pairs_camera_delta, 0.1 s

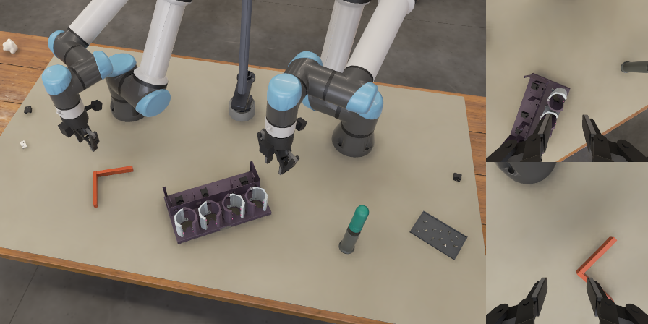R -506 -67 1432, 1 58 82, 81 48 -35, 57. L 91 1 1222, -1 59 81, 68 60 -43, 45. Camera 2011, 0 -59 -81

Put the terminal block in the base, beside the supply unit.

R: position x=-53 y=-10 z=+12 rotation rx=+0.2 ry=+4.3 rz=+6.8 | L: position x=+0 y=+0 z=+0 rotation rx=+0.1 ry=+0.0 rz=+0.0
